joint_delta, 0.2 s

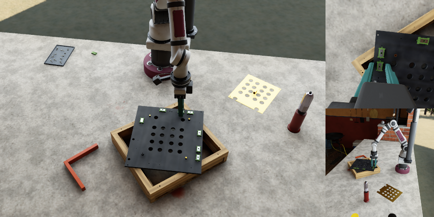R joints -18 27 120 -4 37 -89, 322 119 85, 0 6 -100, 100 4 0, 27. Camera 1135 169 966, -67 -10 -73, -15 99 0

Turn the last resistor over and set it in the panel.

hold
